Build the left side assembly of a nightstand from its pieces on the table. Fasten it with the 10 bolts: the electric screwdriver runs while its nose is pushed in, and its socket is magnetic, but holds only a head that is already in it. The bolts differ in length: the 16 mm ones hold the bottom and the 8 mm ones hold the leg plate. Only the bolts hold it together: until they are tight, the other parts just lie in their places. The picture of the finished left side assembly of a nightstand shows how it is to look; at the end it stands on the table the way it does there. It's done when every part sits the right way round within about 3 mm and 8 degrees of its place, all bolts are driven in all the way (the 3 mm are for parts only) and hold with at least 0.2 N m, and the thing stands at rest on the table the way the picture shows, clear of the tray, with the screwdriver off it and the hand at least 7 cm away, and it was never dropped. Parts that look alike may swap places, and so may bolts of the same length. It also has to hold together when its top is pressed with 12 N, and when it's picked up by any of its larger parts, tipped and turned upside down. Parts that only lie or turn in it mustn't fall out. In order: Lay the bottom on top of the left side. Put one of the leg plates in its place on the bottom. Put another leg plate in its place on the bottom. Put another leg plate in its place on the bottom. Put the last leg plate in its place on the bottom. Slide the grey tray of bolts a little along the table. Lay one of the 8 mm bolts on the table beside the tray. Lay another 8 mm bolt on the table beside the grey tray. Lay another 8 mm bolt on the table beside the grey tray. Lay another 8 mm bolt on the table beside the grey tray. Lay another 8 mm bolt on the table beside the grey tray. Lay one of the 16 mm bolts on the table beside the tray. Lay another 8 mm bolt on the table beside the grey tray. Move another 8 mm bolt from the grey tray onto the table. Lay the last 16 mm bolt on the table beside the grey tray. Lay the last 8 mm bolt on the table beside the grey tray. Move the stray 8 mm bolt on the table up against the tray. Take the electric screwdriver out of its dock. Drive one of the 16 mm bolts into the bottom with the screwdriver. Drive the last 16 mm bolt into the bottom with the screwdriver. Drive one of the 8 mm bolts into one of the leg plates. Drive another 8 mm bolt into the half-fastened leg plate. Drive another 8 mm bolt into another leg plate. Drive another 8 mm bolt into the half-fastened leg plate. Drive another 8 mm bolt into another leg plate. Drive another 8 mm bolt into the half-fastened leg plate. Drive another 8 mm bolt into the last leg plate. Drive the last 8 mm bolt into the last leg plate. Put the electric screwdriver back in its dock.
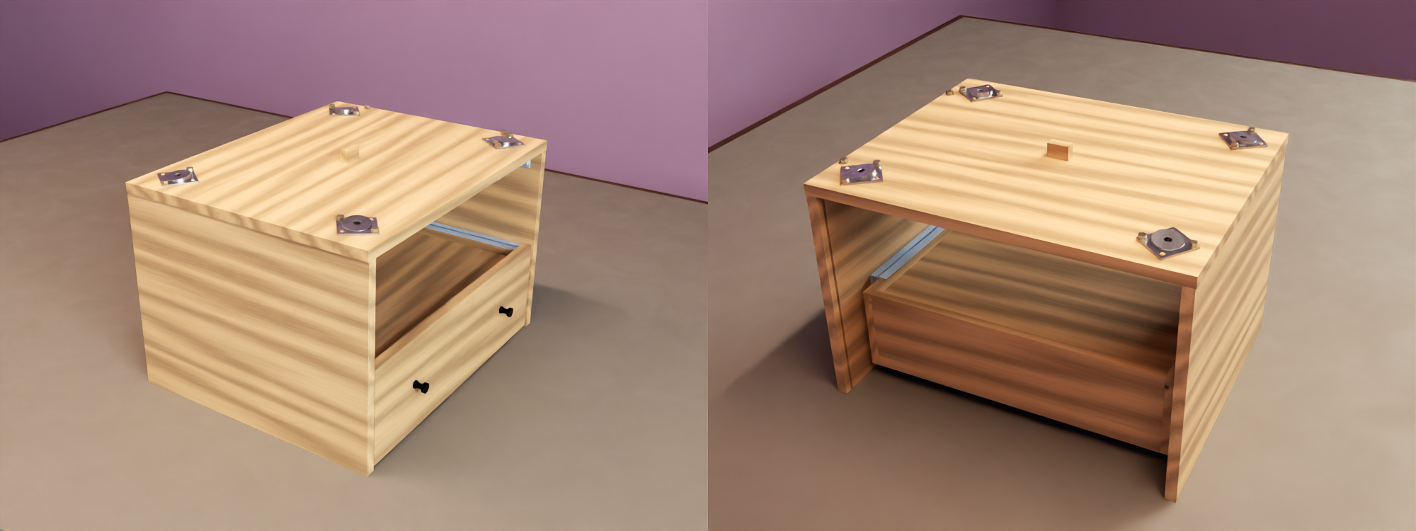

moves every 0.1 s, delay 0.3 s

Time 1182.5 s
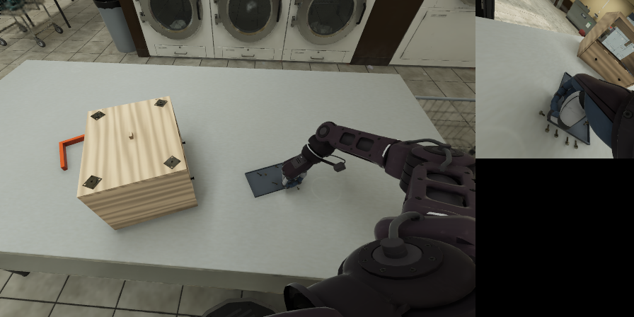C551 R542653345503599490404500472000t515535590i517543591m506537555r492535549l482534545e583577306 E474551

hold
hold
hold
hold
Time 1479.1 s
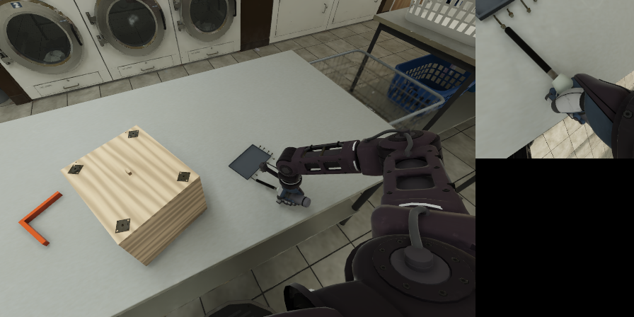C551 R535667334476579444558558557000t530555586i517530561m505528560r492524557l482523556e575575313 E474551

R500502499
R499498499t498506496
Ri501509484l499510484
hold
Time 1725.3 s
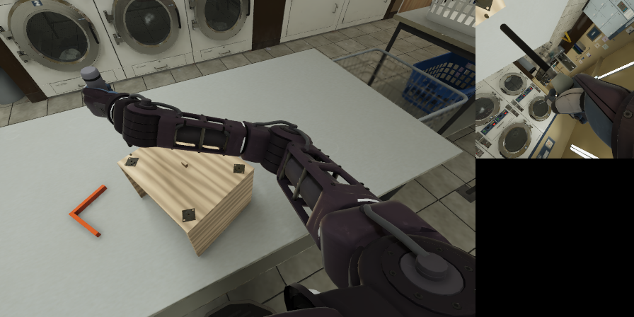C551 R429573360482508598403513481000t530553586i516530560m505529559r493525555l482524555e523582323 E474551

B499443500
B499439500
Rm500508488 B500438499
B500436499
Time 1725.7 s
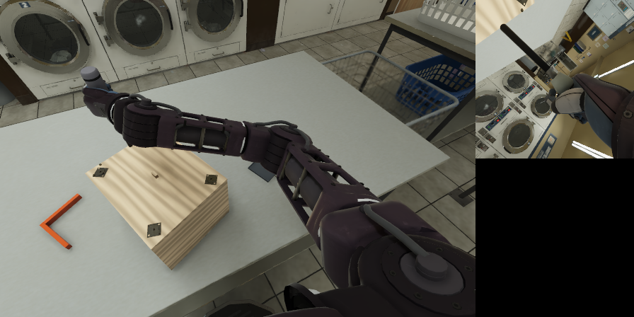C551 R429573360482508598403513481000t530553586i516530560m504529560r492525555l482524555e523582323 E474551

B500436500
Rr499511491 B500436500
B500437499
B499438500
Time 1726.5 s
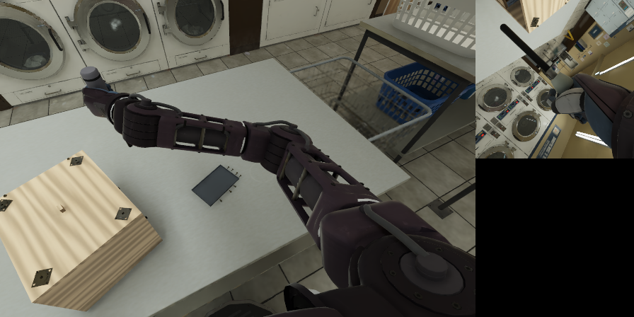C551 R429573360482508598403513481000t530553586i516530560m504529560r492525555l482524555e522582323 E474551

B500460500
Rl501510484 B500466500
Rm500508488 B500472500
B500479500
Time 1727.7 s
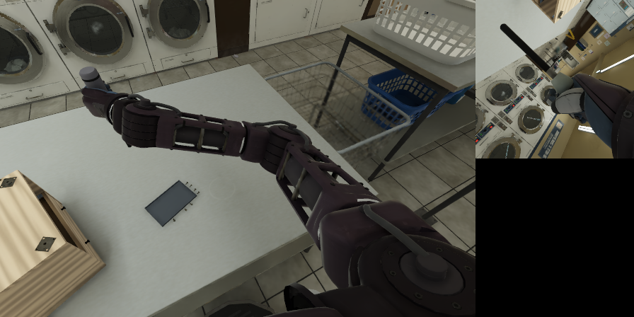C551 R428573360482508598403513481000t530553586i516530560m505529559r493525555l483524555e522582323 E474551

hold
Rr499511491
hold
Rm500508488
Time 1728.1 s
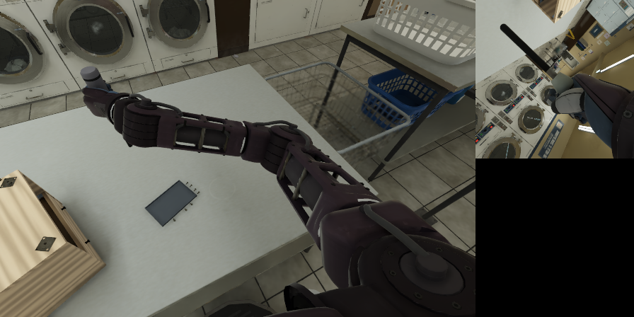C551 R429573360482508598403513481000t530553586i516530560m504529559r493525555l482524555e522582323 E474551

hold
hold
hold
hold
hold
hold
hold
hold
Ri502509486
hold
hold
hold
Rm501508488
hold
hold
hold
Rm500508488r498510490
Ri501509485
hold
hold
Rm499508488
hold
Rr499511491
hold
hold
hold
hold
Rm500508488
Rl500509484
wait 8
Rm501508488
hold
R500501499498499500500
R501514503490495499500
R502530507479491497500m500508488
R503539510473488496500
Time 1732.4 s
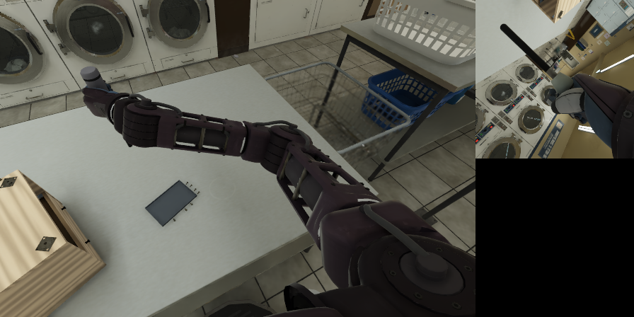C551 R429573360482508598403513481000t530553586i517530560m505529560r492525555l482524555e522582323 E474551

R504540511472487496500
R504539512472487496500
R504539513472488496500e502482507
R505536512472488497500m499508488e493494502
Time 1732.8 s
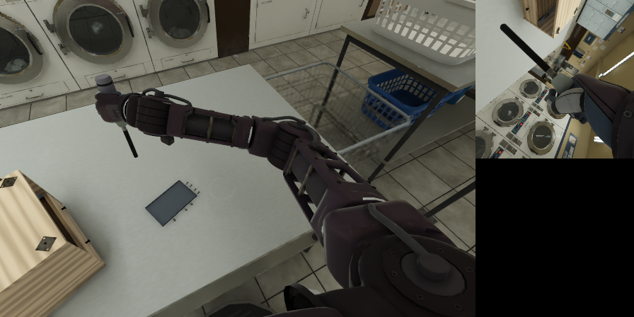C551 R429585363472532591406510468000t530553586i517530560m505529560r492525555l482524555e527579325 E474551

R506530508472488497500
R509518498474496498500
R513507489476507497500
R519494482478516494500
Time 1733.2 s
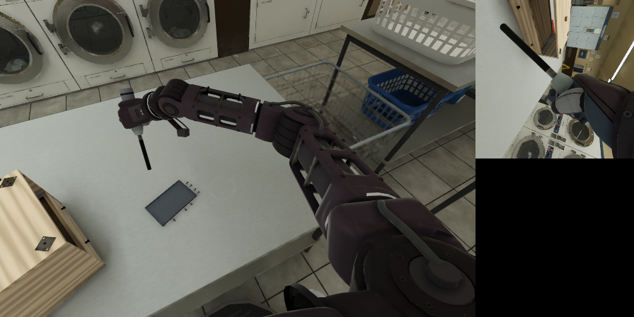C551 R431603368461565565413499450000t530553586i517530560m505529559r492525555l482524555e528574327 E474551

R523485477479521493500
R523480474479522493500
R521479474479522493500
R521479474479521493500
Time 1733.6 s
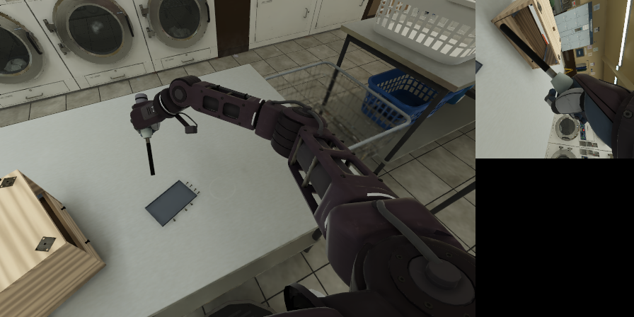C551 R437608364468586540410486459000t530553586i517530560m504529559r492525555l482524555e529573327 E474551

R523479473479521493500
R524479473479522493500
R524481474479522492500m500508488e516481501
R524480475479522492500
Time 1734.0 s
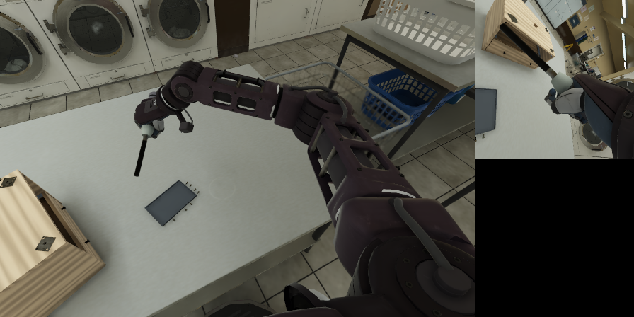C551 R446600353486597520401487493000t530553586i517530560m504529559r492525555l482524555e538566329 E474551

R524480475479521492500
R524481477479521493500e516482499
R525484479479521493500e519474498
R527494483481519493500
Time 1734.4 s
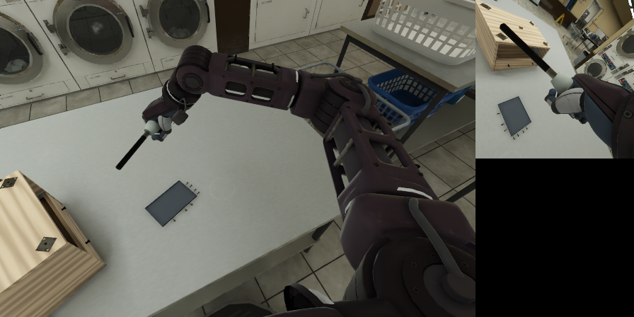C551 R457593342498600493404500527000t530553586i517530560m504529559r492525555l482524555e545560330 E474551

R529507488483516493500e524491494
R531521495485513494500e525498493
R532529501486511495500
R533534504486510495500
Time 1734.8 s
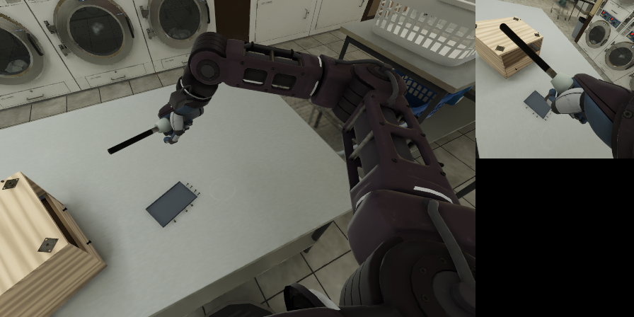C551 R468589333501593464417521552000t530553586i517530560m504529559r492525555l482524555e553554329 E474551

R533537505487510495500
R533539505487510494500
R533539505488510494500e516511490
R532538505488509495500
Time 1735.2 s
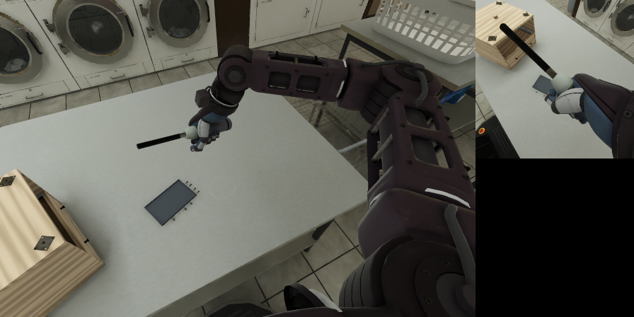C551 R481597332500583445429538559000t530553586i517530560m504529559r492525555l482524555e563553325 E474551

R532538505488509495500m501508488
R533538504488510495500
R533537504488510495500
R526535500489511494500m500508488
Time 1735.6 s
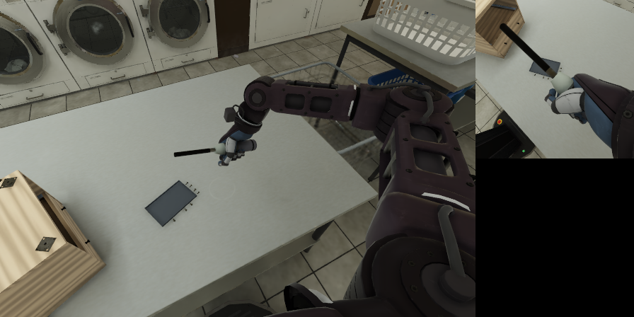C551 R495614334497572430441555559000t530553586i517530560m504529559r492525555l482524555e570560321 E474551

R517534495489513492500
R501530486491516488500
R488526478493520484500
R477523472494522481500
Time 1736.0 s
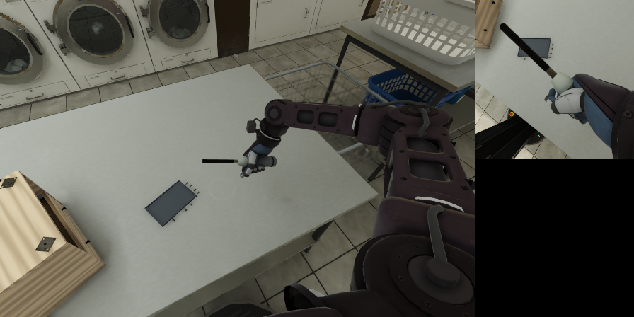C551 R508630336490558419454570555000t530553586i517530560m505529559r492525555l482524555e573566318 E474551

R473523468494522480500
R471523467493522481500
R472522467493523481500
R472521467494523481500
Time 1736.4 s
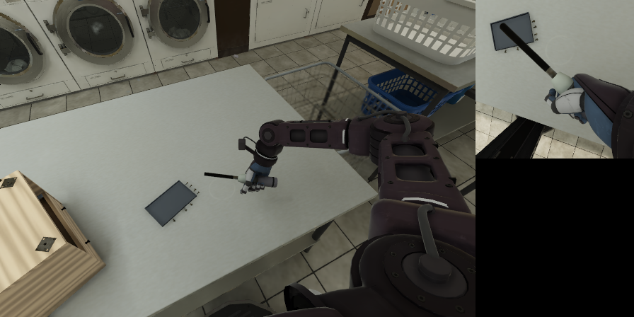C551 R504642328478550416486583554000t530553586i517530560m505529559r492525555l482524555e569571319 E474551

R472521468494523481500m499508488e469514506
R475520475495518484500
R479517484497513489500
R484514493498507494500
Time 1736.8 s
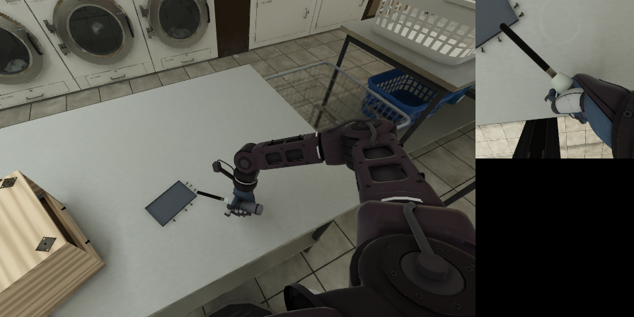C551 R492652314465549420526587542000t530553586i517530560m505529559r492525555l482524554e559577321 E474551

R489512501
R493507503m500508488
hold
hold
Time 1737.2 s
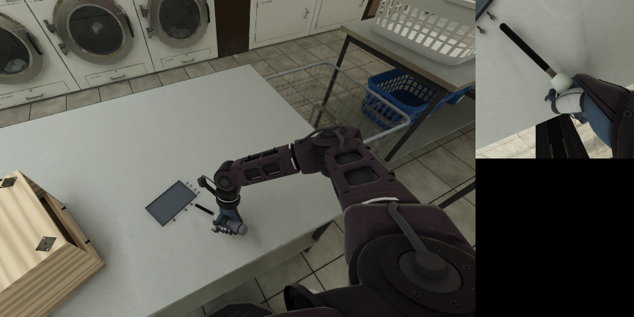C551 R483660308458551425548583529000t530553586i517530560m504529559r492525555l482524554e548582322 E474551

Rr499511490
R500499499502500500500
hold
hold
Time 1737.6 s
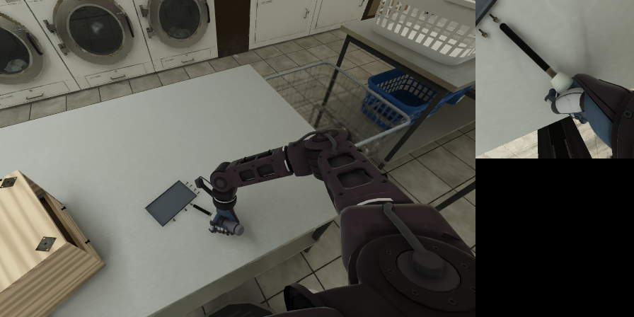C551 R481662308458551425548583529000t530553586i517530560m504529559r492525555l482524554e545584322 E474551

hold
Rr499511491
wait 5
Ri501508484
hold
hold
Rm501508488
hold
hold
Rm500508488
Ri502509485
hold
hold
Rl501510484
R500500500
R502501502501498499500m499508488
R503501503501496499500
R503501503502495499500i501509485
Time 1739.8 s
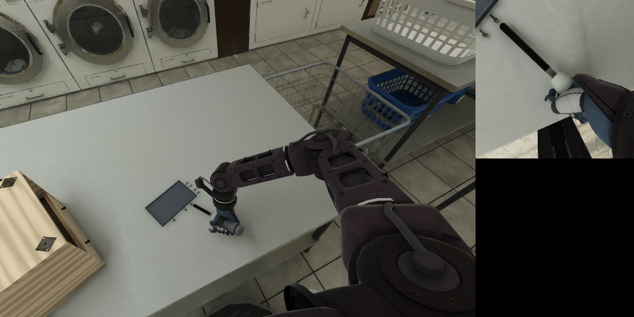C551 R482662308458552425548582530000t530553586i517530560m505529559r493525555l482524554e546583322 E474551

R503501502502496499500l500509484
R503500502502496499500r498510491
R503501501501497499500l499509485
R502502501501498499500
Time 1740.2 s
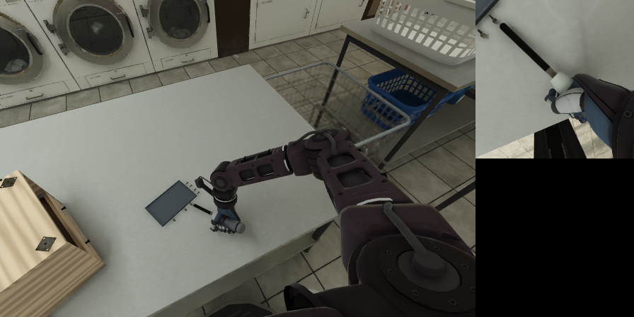C551 R483663310462553424547582533000t530553586i517530560m504529559r493525555l483524555e545583322 E474551

R501502500m500508488
R500502499
R499502498
R500499499
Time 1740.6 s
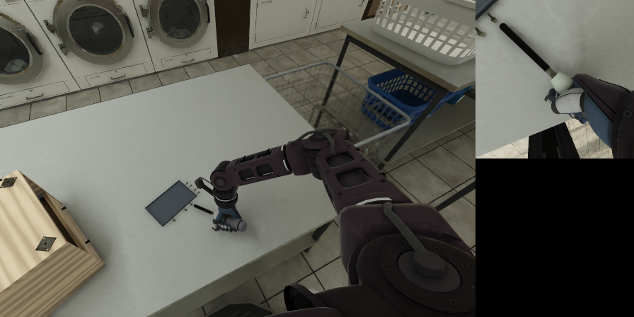C551 R484664311466554423546581536000t530553586i516530560m504529559r492525555l482524555e545583322 E474551

hold
hold
R499499499
hold
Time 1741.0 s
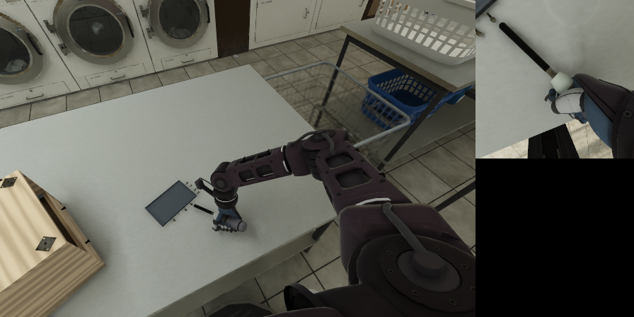C551 R484664311466555423546581537000t530553586i516530560m504529559r492525555l482524555e545584322 E474551

hold
hold
Rr499511491
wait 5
R497499498500502499500
R494498495500505499500
R492498494500507500500m501508488
R493498494500508500500
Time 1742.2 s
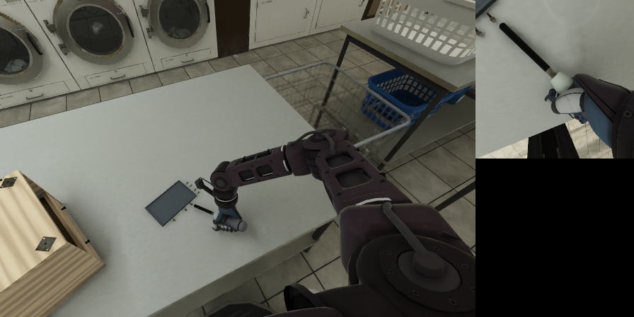C551 R484664311466554423547581536000t530553586i516530560m504529559r492525555l482524555e545583322 E474551

R495498496500507500500
R496499499500505500500m500508488
R498500502
R499500503
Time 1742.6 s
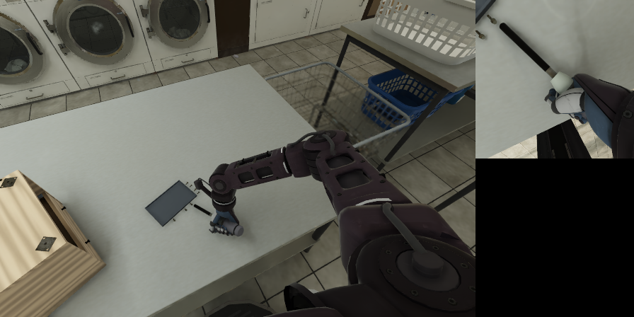C551 R481663309458554427550581531000t530553586i516530560m505529559r492525555l482524555e545584322 E474551

R499499503
R497499503
R496500502
R496500500
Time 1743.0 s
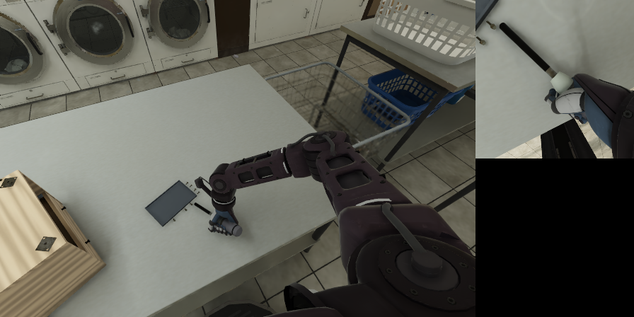C551 R481664310456554428551581529000t530553586i516530560m505529559r492525555l482524555e545584322 E474551

R497499498
R498499497m499508488
R499499496i502509486
R499499495
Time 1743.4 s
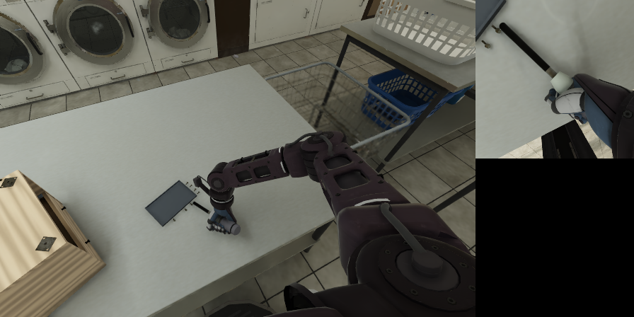C551 R479664311456554428551581529000t530553586i516530560m505529559r492525555l482524555e543585322 E474551

R501499496
R503499496
R505499495
R505500494m500508488
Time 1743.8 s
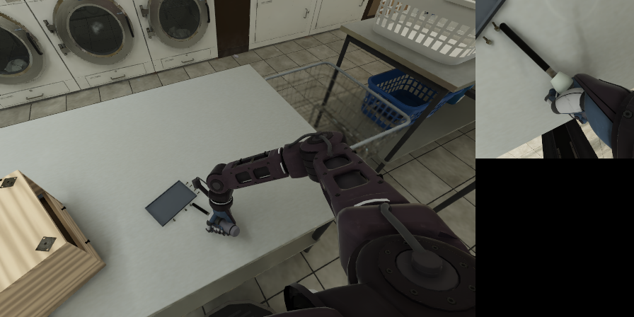C551 R479664309456554428551581530000t530553586i517530560m504529559r492525555l482524555e543585322 E474551

R502499493
R497498492
R496498494r499510490l499509484
R497499497i501509485
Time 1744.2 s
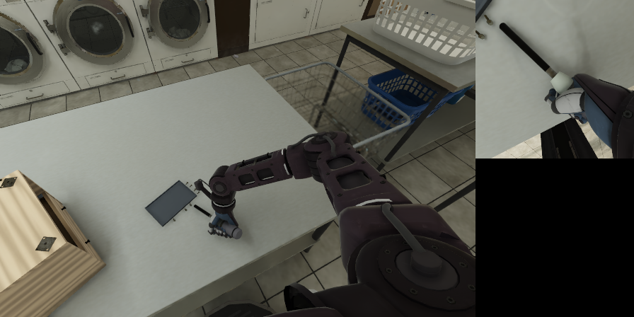C551 R481664307456554428551581529000t530553586i517530560m504529559r492525555l482524555e545585322 E474551

hold
hold
hold
Rr499511491
